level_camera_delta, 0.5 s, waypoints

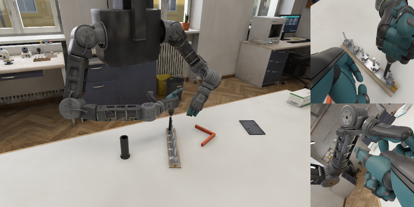R 99 464 996, 10 4 99, 99 0 -10, 0, tips 65 96 80, 22 33 66, 5 31 60, -11 31 64. L 188 541 932, -26 89 37, 38 -25 89, 0, tips 18 -35 106, 18 -58 108, 6 -43 74, -10 -40 66. Base. Camera 685, 1 46 89, 100 -1 0

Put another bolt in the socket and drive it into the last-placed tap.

R496506495503500498500t498501500i500503496m500504497r500502495 L500500500500500500499t500500500i500500500m500500500r500500500
